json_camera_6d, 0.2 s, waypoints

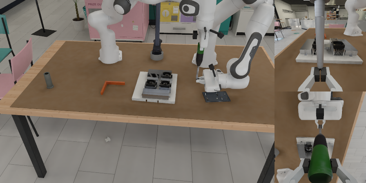R 352 -250 1376, 2 81 59, -13 59 -80, 37. L 366 -70 1507, -99 -5 12, 13 -58 80, 2. Camera 939, -3 -81 -59
{"right": {"position": [0.352, -0.250, 1.376], "rotation": [0.991, 0.058, -0.120, -0.131, 0.590, -0.797], "gripper": 0.037}, "left": {"position": [0.366, -0.070, 1.507], "rotation": [-0.032, -0.810, -0.586, 0.131, -0.584, 0.801], "gripper": 0.002}}

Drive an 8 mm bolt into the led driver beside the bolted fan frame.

{"right": {"position": [0.352, -0.250, 1.377], "rotation": [0.991, 0.052, -0.125, -0.131, 0.590, -0.797], "gripper": 0.000}, "left": {"position": [0.366, -0.071, 1.506], "rotation": [-0.030, -0.810, -0.585, 0.131, -0.584, 0.801], "gripper": 0.004}}
